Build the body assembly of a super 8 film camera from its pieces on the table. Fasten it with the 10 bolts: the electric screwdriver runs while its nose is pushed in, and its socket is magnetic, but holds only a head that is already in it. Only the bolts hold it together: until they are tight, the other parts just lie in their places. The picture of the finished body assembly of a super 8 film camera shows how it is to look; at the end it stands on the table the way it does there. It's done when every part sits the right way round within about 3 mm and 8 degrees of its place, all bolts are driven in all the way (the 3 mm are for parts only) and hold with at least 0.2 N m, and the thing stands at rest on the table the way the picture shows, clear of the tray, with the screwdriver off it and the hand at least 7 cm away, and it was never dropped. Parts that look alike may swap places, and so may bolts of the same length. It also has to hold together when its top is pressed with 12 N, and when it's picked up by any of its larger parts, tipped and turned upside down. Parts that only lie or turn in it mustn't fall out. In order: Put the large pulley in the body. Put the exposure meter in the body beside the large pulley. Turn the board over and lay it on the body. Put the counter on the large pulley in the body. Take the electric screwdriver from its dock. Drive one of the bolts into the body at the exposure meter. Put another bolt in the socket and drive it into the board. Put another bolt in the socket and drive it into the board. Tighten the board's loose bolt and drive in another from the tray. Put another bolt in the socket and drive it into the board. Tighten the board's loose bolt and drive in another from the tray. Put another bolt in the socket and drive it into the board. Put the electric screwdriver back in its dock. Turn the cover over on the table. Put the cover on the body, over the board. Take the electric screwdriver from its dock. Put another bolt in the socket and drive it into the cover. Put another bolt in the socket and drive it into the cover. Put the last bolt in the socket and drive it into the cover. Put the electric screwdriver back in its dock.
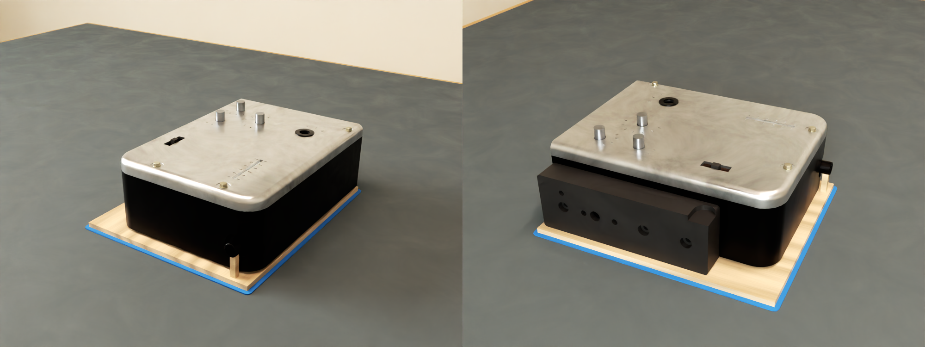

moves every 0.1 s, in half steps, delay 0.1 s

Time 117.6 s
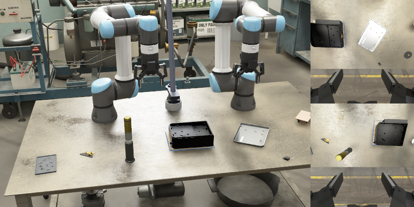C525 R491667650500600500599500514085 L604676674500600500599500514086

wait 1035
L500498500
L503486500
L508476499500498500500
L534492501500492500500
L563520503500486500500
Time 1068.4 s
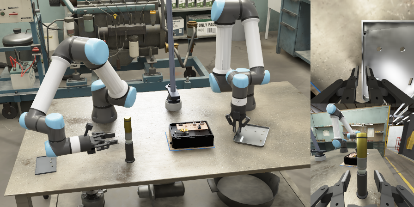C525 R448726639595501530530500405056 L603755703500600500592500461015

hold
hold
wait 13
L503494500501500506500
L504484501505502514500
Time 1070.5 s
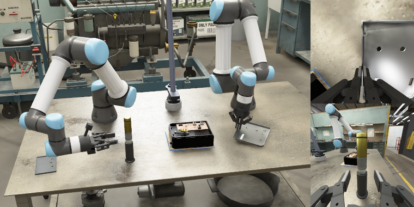C525 R448726639595501530530500405056 L605749705485599507587517454002

L529468525516528522500
L534468521517528521500
L537468521518528519500
L538470519518530519500
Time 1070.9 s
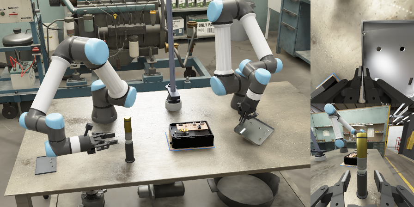C525 R448726639595501530530500405056 L611743710473594520575533442002

L539472515521530519500
L540474508521530516500
L539474502521530516500
L540474501523530516500
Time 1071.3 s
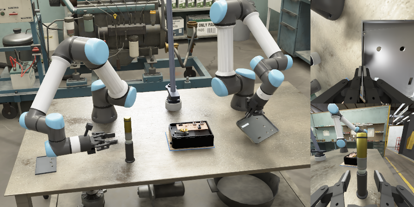C525 R448726639595501530530500405056 L620736713467585540553552433002

L540476498525530514500
L536478495523530513500
L535480491524530511500
L534482488524530511500
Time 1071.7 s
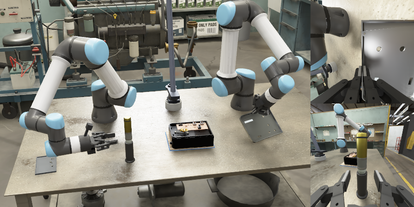C525 R448726639595501530530500405056 L628730712469574560533568434002

L532482484525530510500
L530482480525530507500
L529482479527530508500
L527482475528528506500
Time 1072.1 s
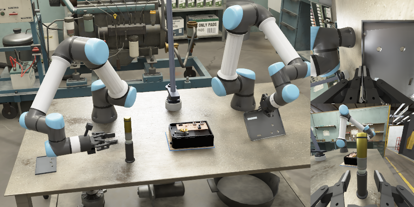C525 R448726639595501530530500405056 L635726708480560578515580442002

L520484467531520506500
L512482459534512506500
L509486452536506505500
L508488450538504506500
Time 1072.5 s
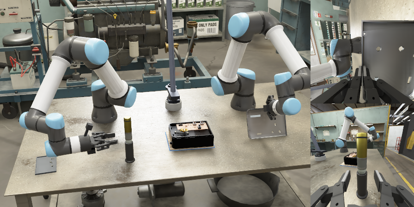C525 R448726639595501530530500405056 L639722701488539591505592461002

L508486450541502506500
L505482451539500505500
L490482457538500504500
L470484470532500504500
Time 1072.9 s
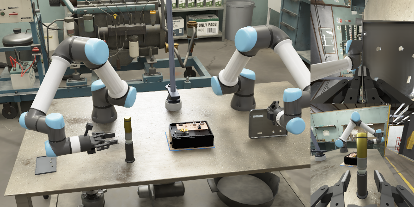C525 R448726639595501530530500405056 L640718690488513598501599487002

L443490486522502501500
L420498502510502500500
L413502511
L421504515500502500500
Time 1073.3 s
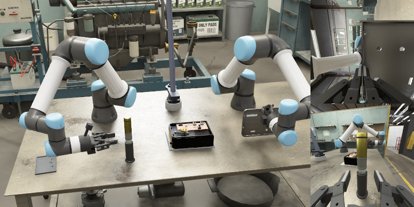C525 R448726639595501530530500405056 L629717688489500599500600500002

L445508503503500500500
L473516489509500502500
L491518478514498501500
L497514475514500501500
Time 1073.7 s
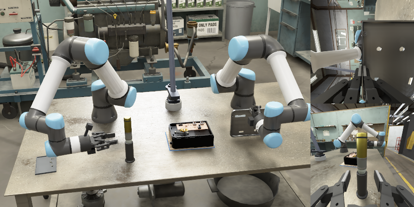C525 R448726639595501530530500405056 L617720687491496599499600504002

L501510473513500500500
L505510471512500501500
L505508474510500503500
L504508478506500502500
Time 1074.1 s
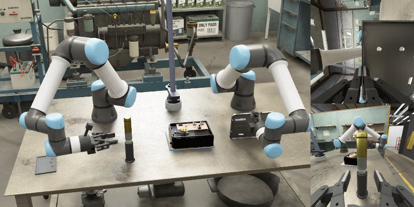C525 R448726639595501530530500405056 L617721681490486599499599514002

L504508485
L502506494500500500500
hold
hold
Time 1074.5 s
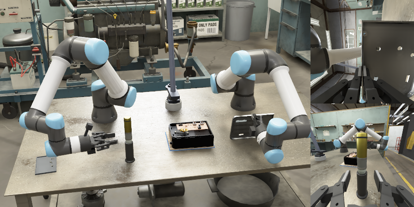C525 R448726639595501530530500405056 L617722678490483598498599517002

hold
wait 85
L502504497496500499538
L504502488488500499500
L504498478478498499500
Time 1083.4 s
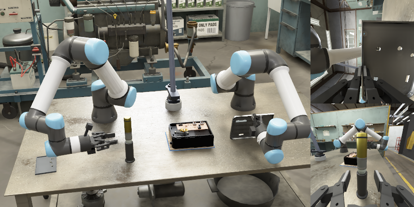C525 R448726639595501530530500405056 L617723678490485598499599515033

L503500470470498497500
L503506470465500496500
L503512470462500496500
L503518470462500496500
